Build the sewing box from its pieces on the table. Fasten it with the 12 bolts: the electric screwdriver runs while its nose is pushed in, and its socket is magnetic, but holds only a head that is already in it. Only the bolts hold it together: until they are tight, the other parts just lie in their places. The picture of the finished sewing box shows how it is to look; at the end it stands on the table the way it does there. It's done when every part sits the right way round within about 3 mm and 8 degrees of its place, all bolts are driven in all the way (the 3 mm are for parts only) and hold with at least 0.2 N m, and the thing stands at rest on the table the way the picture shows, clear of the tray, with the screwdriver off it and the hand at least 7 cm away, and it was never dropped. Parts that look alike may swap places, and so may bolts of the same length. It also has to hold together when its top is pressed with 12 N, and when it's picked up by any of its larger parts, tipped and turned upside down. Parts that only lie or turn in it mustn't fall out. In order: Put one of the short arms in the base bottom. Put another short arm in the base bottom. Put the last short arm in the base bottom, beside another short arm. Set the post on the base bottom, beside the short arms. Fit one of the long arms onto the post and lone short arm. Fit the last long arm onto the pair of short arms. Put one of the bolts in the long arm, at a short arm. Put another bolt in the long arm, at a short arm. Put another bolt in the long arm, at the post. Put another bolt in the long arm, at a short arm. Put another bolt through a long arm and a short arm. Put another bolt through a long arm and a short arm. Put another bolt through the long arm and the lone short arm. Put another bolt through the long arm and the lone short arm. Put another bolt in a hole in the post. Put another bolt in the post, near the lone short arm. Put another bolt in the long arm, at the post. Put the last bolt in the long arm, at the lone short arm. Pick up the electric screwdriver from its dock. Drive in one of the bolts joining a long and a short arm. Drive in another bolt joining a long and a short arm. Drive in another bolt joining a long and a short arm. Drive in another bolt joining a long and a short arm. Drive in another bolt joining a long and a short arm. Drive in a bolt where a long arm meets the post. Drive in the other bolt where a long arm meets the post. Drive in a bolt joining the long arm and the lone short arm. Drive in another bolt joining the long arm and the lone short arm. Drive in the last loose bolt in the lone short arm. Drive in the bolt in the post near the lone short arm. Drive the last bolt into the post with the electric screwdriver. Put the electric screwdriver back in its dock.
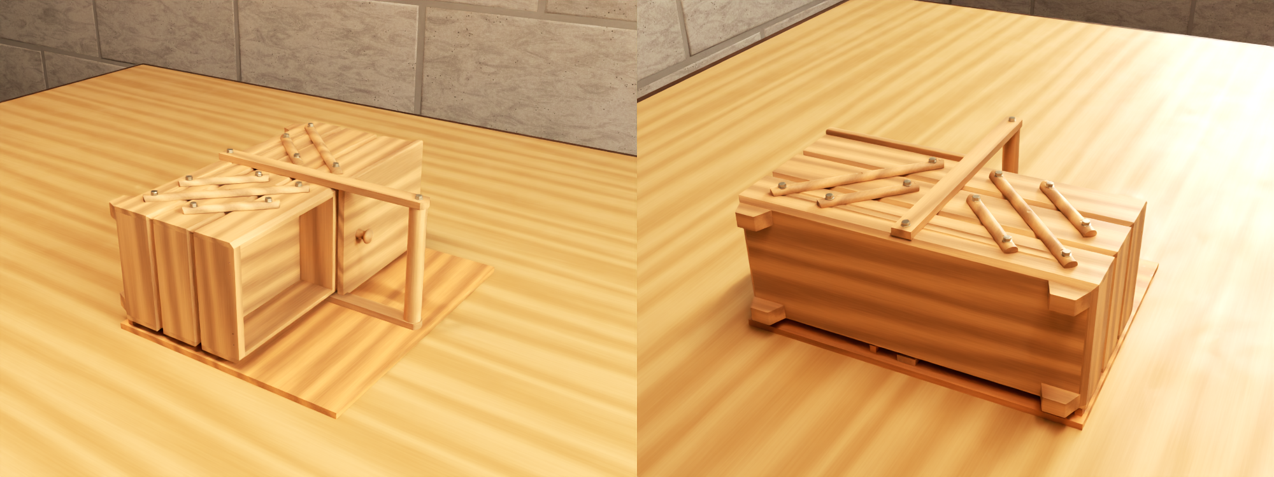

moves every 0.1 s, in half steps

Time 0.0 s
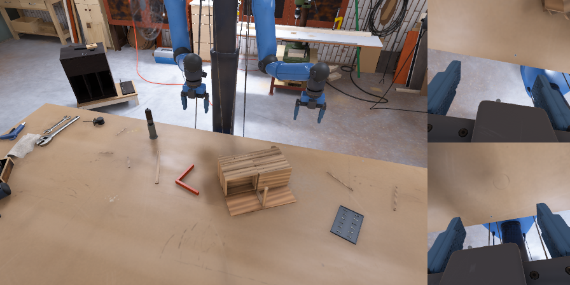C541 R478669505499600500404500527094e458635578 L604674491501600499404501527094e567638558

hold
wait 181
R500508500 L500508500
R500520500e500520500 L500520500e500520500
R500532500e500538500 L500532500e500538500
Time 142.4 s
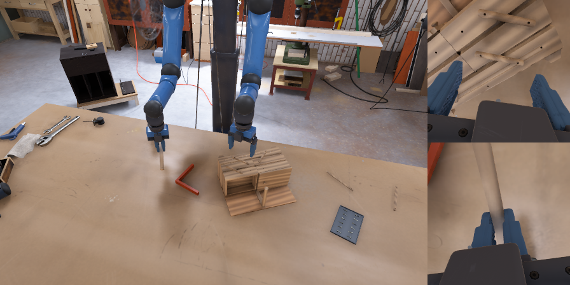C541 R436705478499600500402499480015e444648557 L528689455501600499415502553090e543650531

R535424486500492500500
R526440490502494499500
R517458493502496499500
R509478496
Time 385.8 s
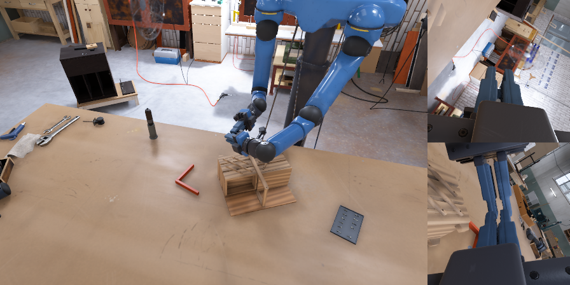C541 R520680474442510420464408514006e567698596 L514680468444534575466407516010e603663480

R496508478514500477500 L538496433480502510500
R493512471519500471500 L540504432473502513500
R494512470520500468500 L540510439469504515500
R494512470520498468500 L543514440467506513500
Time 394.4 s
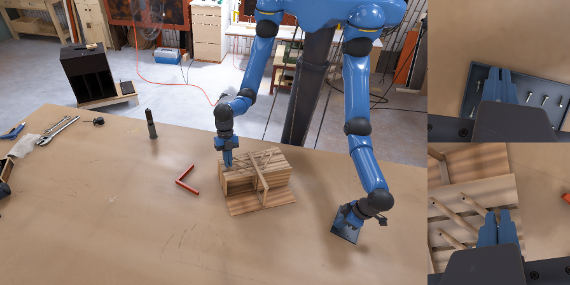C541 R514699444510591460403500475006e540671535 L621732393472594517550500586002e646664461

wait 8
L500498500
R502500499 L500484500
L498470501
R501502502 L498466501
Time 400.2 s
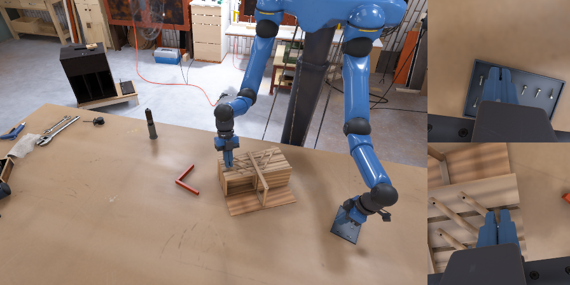C541 R514700444510591460403499475006e540672536 L621725393472594516550500586002e646665462

R498498501
hold
R500502500
R500504500
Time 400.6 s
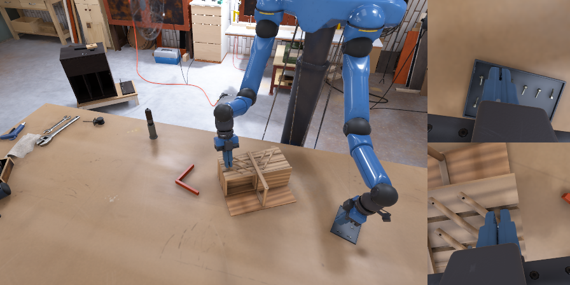C541 R514700444510591460403500475006e540672535 L621725393472594517550500586002e646665462

R500504500
hold
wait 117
R500504500500500500515
R500504500500500500504
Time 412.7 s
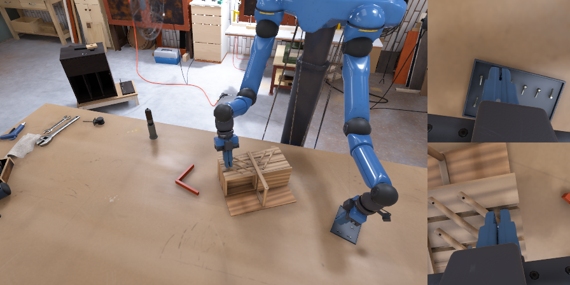C541 R514700444510591460403499475006e540672535 L621725393472594516550500586002e646665462

hold
R500492500 L491496504502498499500
R498472501500500500490 L478490511506492498500
R503462501495500504500 L460480523512486497500
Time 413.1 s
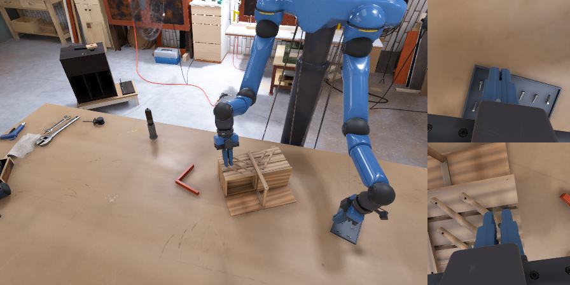C541 R514697444509591460403499475010e540671535 L618724394472594518546497589002e645666462

R507466501488502513500 L441470530518480497500
R511472500482504520500 L428462535522476496500
R513476499479504523500 L424460537524476495500
R514480498478504526500 L422460538525474497500
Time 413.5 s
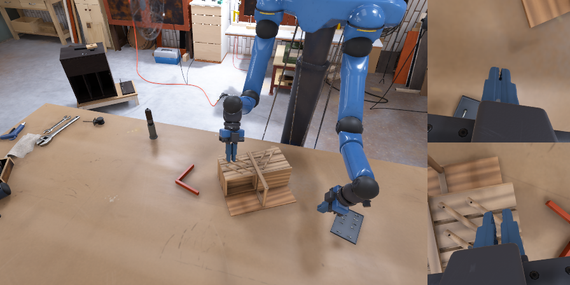C541 R517691444494585448404481479011e545677539 L601716402470591528529481594002e638664462

R514480498477506529500 L421460538525474497500
R515478500477506529500 L421460538525474497500
R515478500476506527500 L420460537525474497500
R514478498474506528500 L420462537524474495500
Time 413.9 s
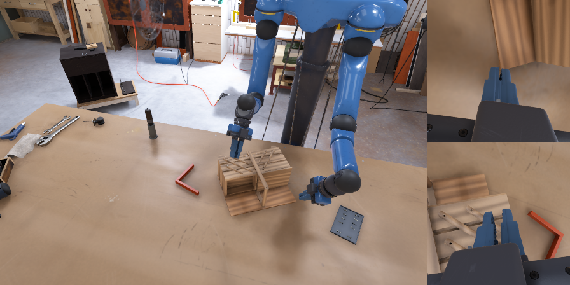C541 R520686443475571434410458489011e552684547 L583707410466586538509463592002e631662462

R514476498475504529500 L421462538524474495500
R515476500477504529500 L421462538525474497500
R516474502476506527500 L421460538525474497500
R517474504476506527500 L421460538525474497500
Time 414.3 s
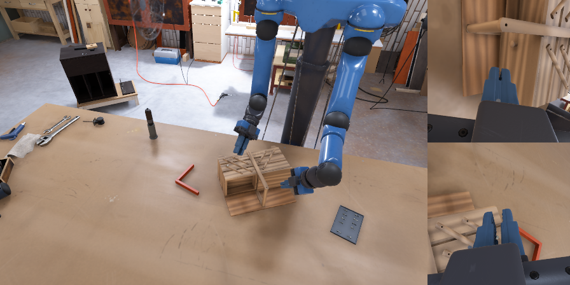C541 R523681444459551424421439502011e559689555 L565698418460579546490446584002e623658463

R519476503477504529500 L420460537525472497500
R518476501475504529500 L419462535524472495500
R516476502474506528500 L419462535524474495500
R517476504476506527500 L420462537525474497500
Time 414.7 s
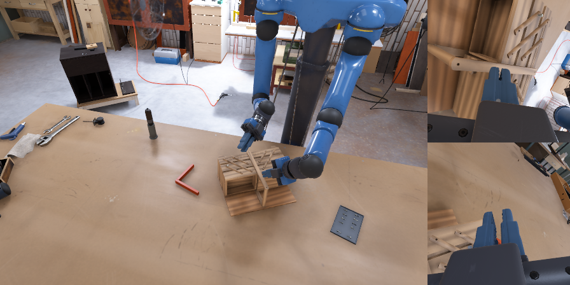C541 R527675444448526419436425517011e564693563 L547690426452572551472433568002e616655464

R517474504476506527500 L420460537525474497500
R511478500477504524500 L420460537524474495500
R502488495482504520500 L421462538524474495500
R490496491488502513500 L422464538523474497500
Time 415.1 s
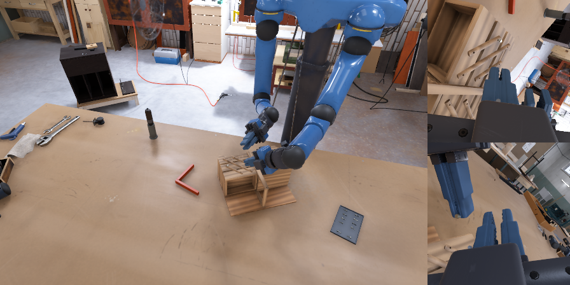C541 R529672444443505418450419531011e565694567 L529682434444564553457423548002e609652467

R478504489494500507500 L425464534521474498500
R479506491 L440470526518480497500
L457478517512486497500
L478486509506492500500
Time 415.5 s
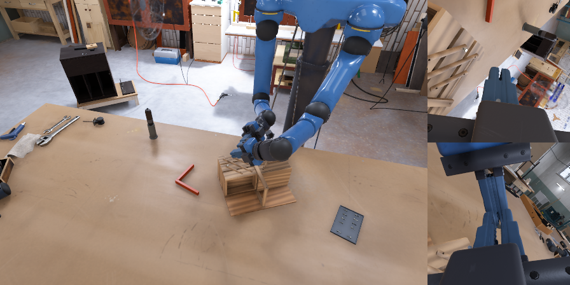C541 R525673442443502418451419532011e565694566 L517676439438559552451419532002e604651469

hold
L500500500
hold
hold
hold
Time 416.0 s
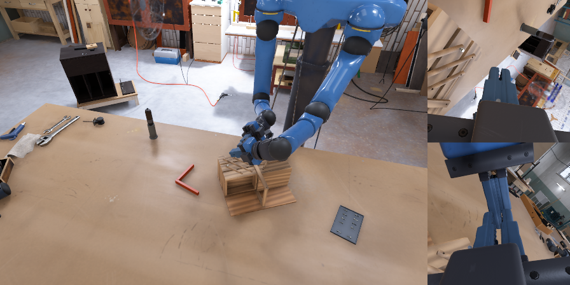C541 R525673442443502418451419532011e565694566 L517676439438558552451419531002e604651470

hold
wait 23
R498500501
R488502498
R481504497
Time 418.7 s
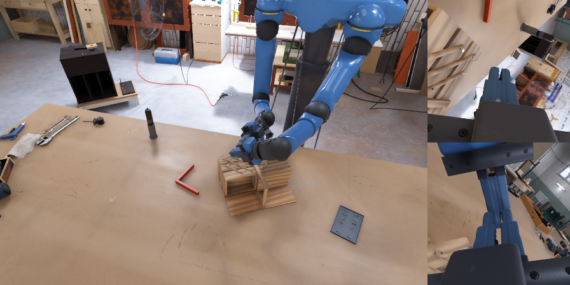C541 R524673442443503418451419532011e564694566 L517676439438558552451419531002e604651470

R483504496
R490502496
hold
R500500500
R500500500500500500489
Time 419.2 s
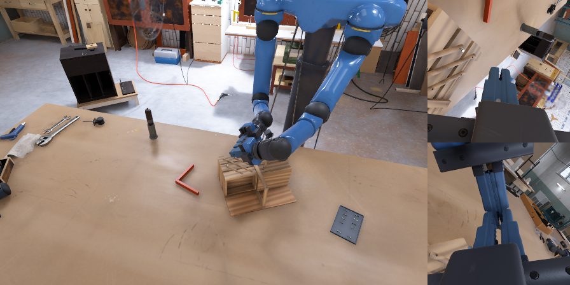C541 R522674441443502418451419532011e564694565 L517676439438558552451419531002e604651470

hold
hold
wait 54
L500498500500500500514
L500498500500500500508
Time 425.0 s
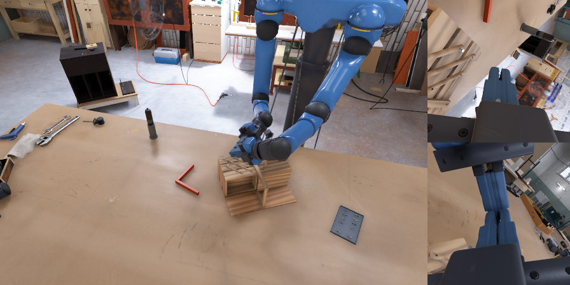C541 R522673441443502418451419532006e564694565 L517676439438558552451419531002e604651470

hold
hold
R503500501 L502498499
R510498504501500497500 L508492488
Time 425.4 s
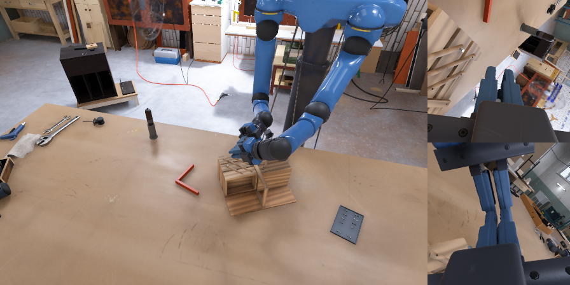C541 R522674441443503418451419532006e564694565 L517675439438558552451419531010e604651469

R518496508504500494500 L517486474498500501500
R513504501509500486500 L535490458493504503500
R504512494513500478500 L549500450483508505500
R501518491515500472500 L555518450475512508500
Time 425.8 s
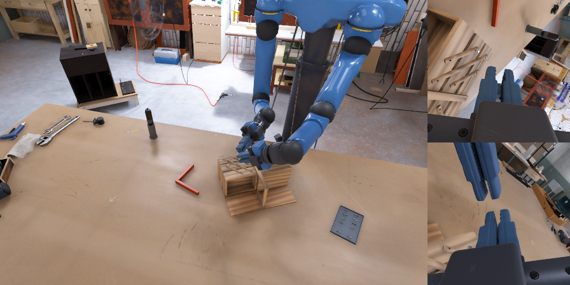C541 R524675441444516419441424526006e564693564 L525674429438561549455421541010e607648465

R501520491517498467500 L557536453471514507500
R501520493519498467500 L558542457471516507500
R501518493519498467500 L560538461471518507500
R501520493517500467500 L560538461470518506500
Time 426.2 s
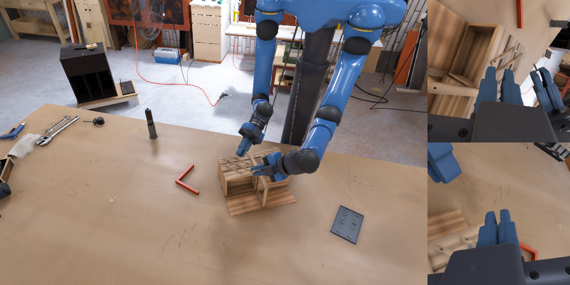C541 R524680439452540422423438516006e562690557 L539683420440568542466431563010e613651463

R501520493517500467500 L560540461470520506500
R503518492519498467500 L560540461472520505500
R503518492519498467500 L560540463474520504500
R504518494517498467500 L562538466473522502500
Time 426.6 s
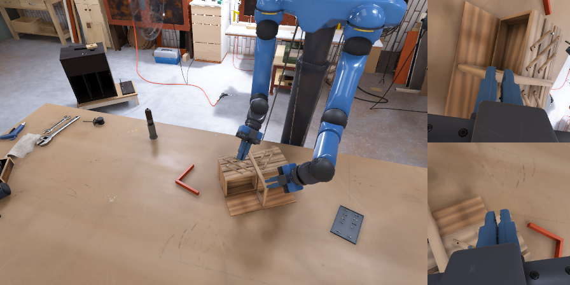C541 R525684437465561429410458508006e559686549 L552692412444575536479445581010e619654462

R504516494517498467500 L566538467473522502500
R505516496517500467500 L568538471473524502500
R505516496520500468500 L569538472475524502500
R507516495520498468500 L571536474476526499500
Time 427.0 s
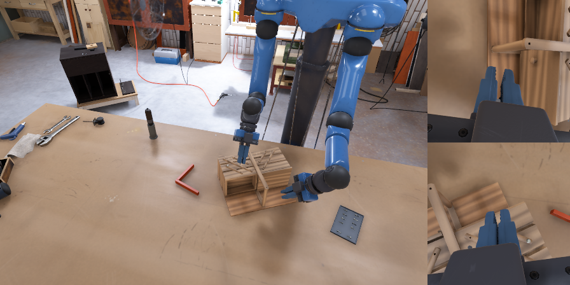C541 R526688436483577439402480503006e554681542 L568701405450581530496463593010e626657461

R505514496517498467500 L574536475476526499500
R503520497513498473500 L575534476477526501500
R501524497511500480500 L577532478478528498500
R502528499506500489500 L579530481480530497500
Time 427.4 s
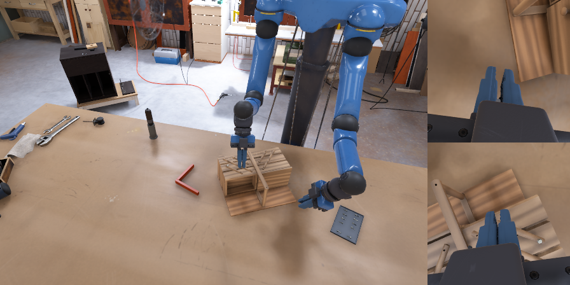C541 R527693435498585447400499501006e549676536 L585708400457586526516479597010e632660461

R500526500502500495500 L578530486480530497500
R500518500 L580530489481530497500
L581530491483530496500
L579532494484530498500
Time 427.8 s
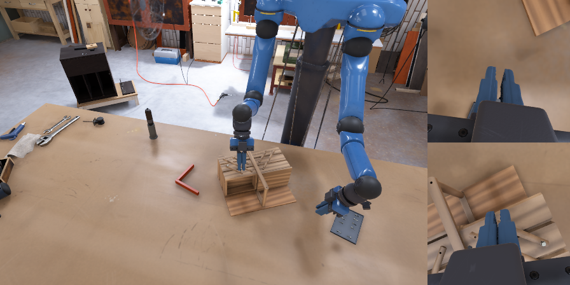C541 R527696435499585447400500501006e549676537 L603715398464591523538492592010e639664462

L579530494486532497500
L581530498487532494500
L580530500488532496500
L568530503490526497500
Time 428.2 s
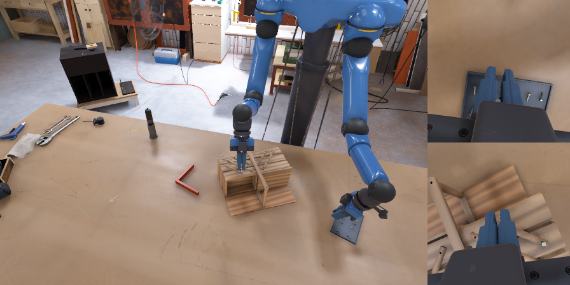C541 R527696435499585447400500501006e549676537 L620722397472594522559499581010e645667463

L549532504492520497500
L527534502497512497500
L509530501
L500516500
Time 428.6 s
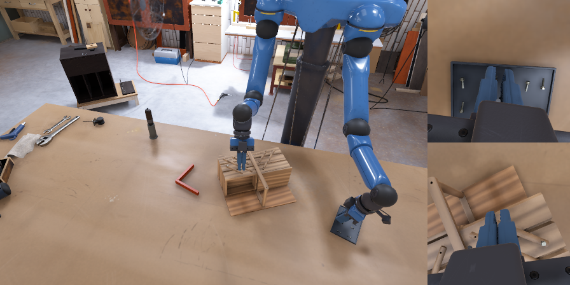C541 R527696435499585447400500501006e549676537 L625729398475594522565499576010e648668464

L500506500
hold
hold
hold
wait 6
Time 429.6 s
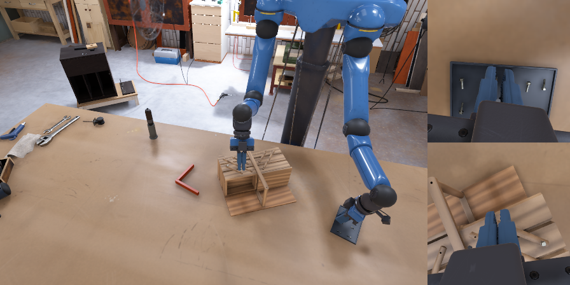C541 R527696435499585447400500501006e549676537 L625730398475594522565499576010e648668464

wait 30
R501500502 L500500500
R500506500 L498506501
R500510500 L497512503
L498514501
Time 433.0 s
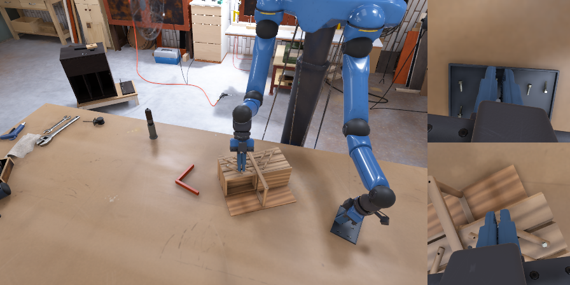C541 R527697435499585447400500501006e549676537 L625732398475594522565499576010e647668464

R500504500 L499510498
R500504500 L500504500
R500504500
R500504500
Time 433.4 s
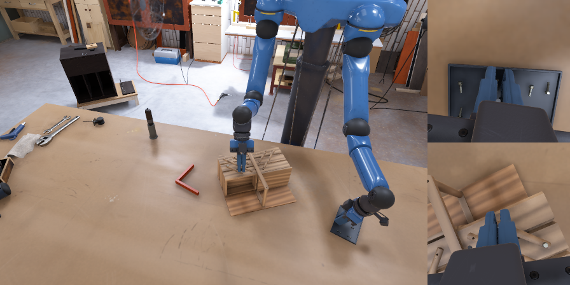C541 R527698435499585447400500501006e549676537 L625732398475594521565500576010e647668464

hold
hold
L500502500500500500490
hold
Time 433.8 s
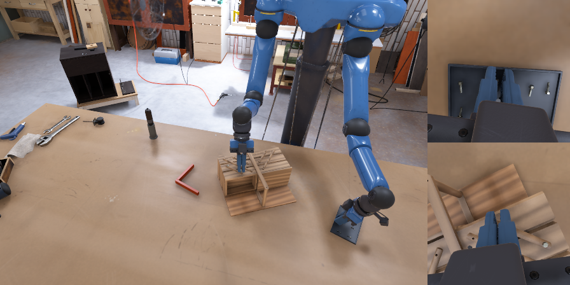C541 R527699435499585447400500501006e549677538 L625732398475595521565500576010e647668464

hold
hold
hold
hold
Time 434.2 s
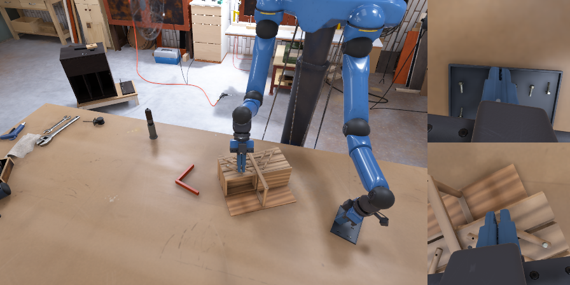C541 R527699435499585447400500501006e549677538 L625732398475595521565500576002e647668464

hold
hold
hold
hold
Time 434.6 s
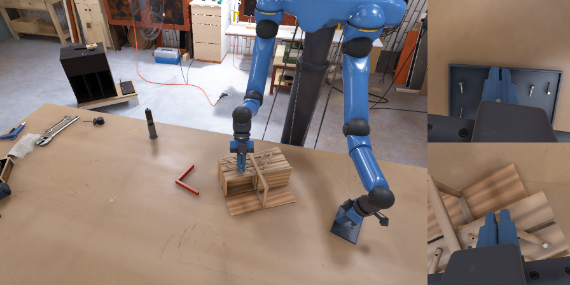C541 R527699435499585447400500501006e549677538 L625732398475595521565500576002e647668464

hold
hold
hold
hold
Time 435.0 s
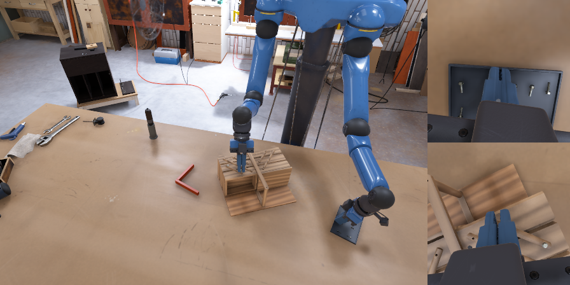C541 R527699435499585447400500501006e549677538 L625732398475595521565500576002e647668464

hold
L501500502
R500502500 L501488502
R501504502 L500472500
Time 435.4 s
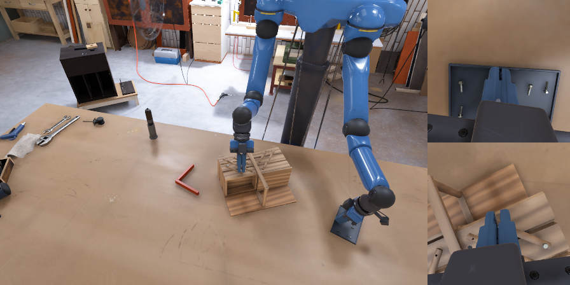C541 R527699435499585447400500501006e549677538 L625731398475595521565500576002e647668464

R501504502 L497464499
R501502502 L496466501
R501504502 L499478503
R500504500
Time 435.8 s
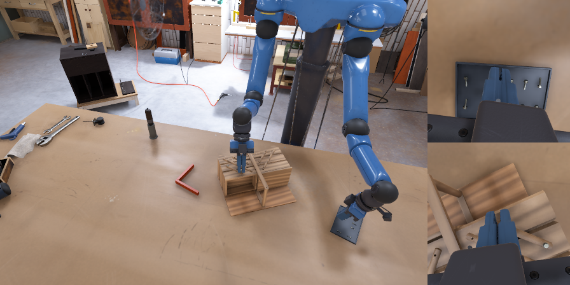C541 R527700435499585447400500501006e549677538 L625725398475595521565500576002e647669464

R500504500 L500498500
hold
R500506500
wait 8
R502504499
R502500499
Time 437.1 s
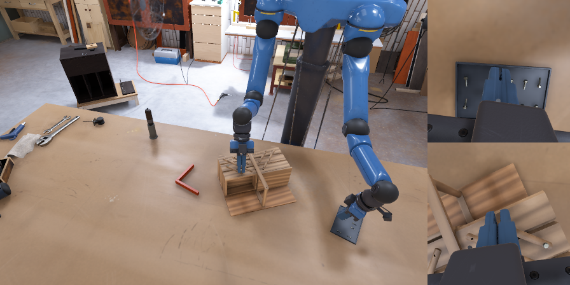C541 R527700435499585447400499501006e549677538 L625725398475594521565500576002e647668464

R502498499
R502500499
R502502499
R501504497
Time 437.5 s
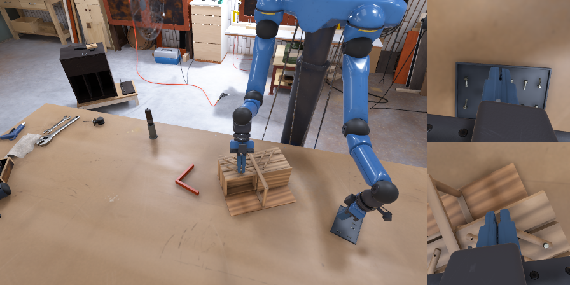C541 R527700435499585447400499501006e549677538 L625725398475594521565500576002e647668464

hold
R501506497
hold
hold
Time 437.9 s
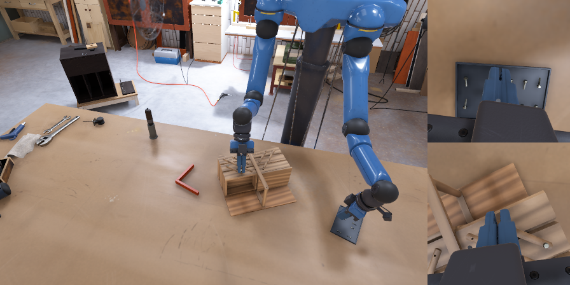C541 R527700435499585447400499501006e549677538 L625724398475595521565500576002e647668464

hold
hold
hold
hold
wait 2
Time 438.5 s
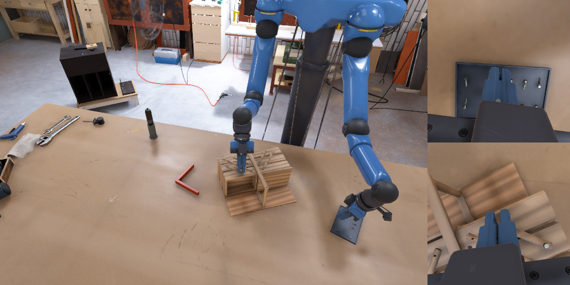C541 R527700435499585447400499501006e549677538 L625724398475595521565500576002e647668464

R501502497
R500498496
hold
R501500497
R501502497
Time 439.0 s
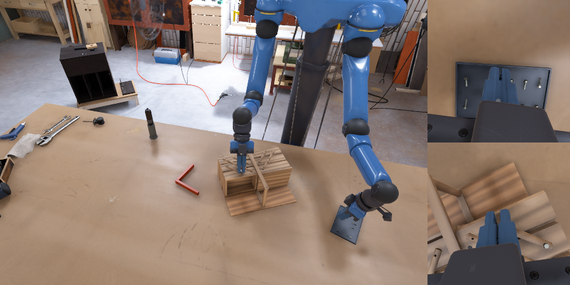C541 R527700435499585448400500501006e549677537 L625725398475594521565500576002e647668464

R501506497
hold
hold
hold
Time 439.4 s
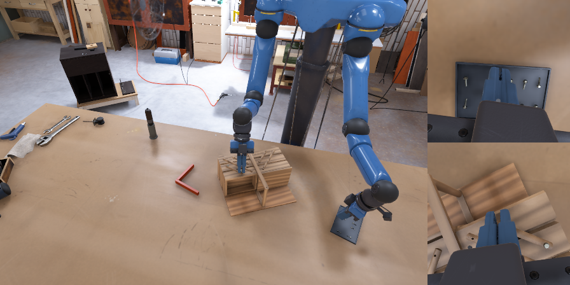C541 R527700435499585447400499501006e549677538 L625724398475595521565500576002e647668464

hold
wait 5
R499504498
R499498496
hold
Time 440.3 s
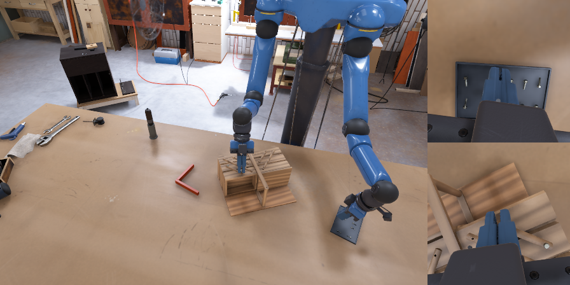C541 R527700435499585448400500501006e549677538 L625725398475594521565500576002e647668464

R500500496
R500502496
R500504496
hold
hold
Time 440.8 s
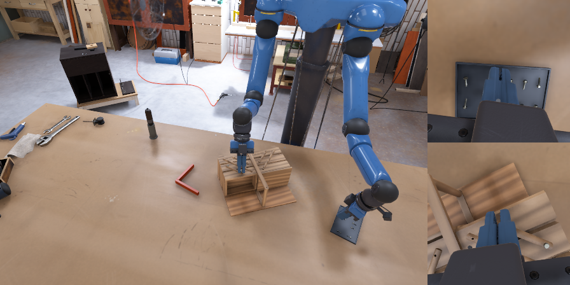C541 R527700435499585447400500501006e549677538 L625724398475595521565500576002e647668464

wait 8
R500500496
R500498494
hold
R498500494
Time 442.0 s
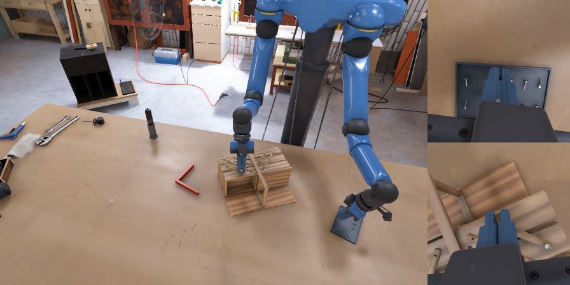C541 R527700435499586448400500501006e549676537 L625725398475595521565500576002e647668464

R498502494
R498504494
hold
hold
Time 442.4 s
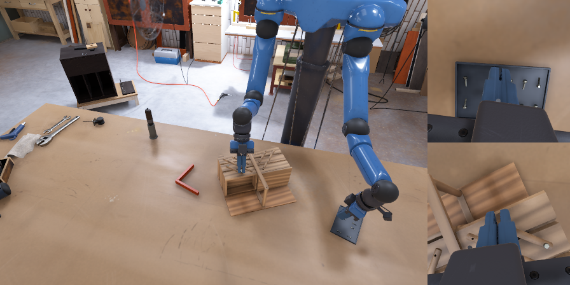C541 R527700435499585448400500501006e549676537 L625724398475595521565500576002e647668464

hold
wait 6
R500502494
R500498494
hold
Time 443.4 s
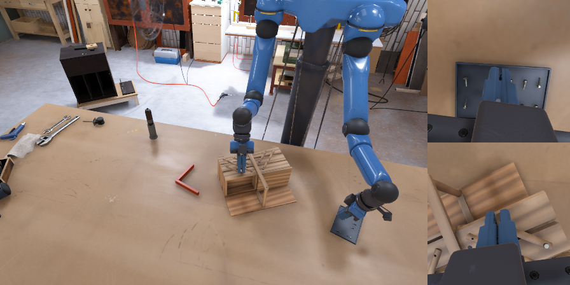C541 R527700435499585448400500501006e549676537 L625725398475595521565500576002e647668464

hold
R498500494
R498502494
R498504494
